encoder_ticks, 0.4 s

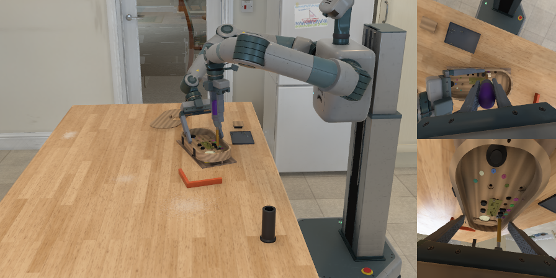R joints 102 22 -124 88 -22 43 94, 594 42 828, -24 67 -70, -94 -34 0, 128. L joints 113 22 -109 106 -69 75 -73, 545 51 916, -5 -3 -100, -49 87 0, 34. Torso joints 587. Base. Camera 646 1947 1562, -3 -93 -36, -100 4 -1
3206,2295,636,3051,1792,2532,3122,128,3332,2299,810,3248,1264,2896,1212,34,587,0,0,2048

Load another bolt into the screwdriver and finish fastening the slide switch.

3205,2294,635,3050,1791,2531,3122,128,3330,2300,809,3246,1262,2896,1210,24,587,0,0,2048
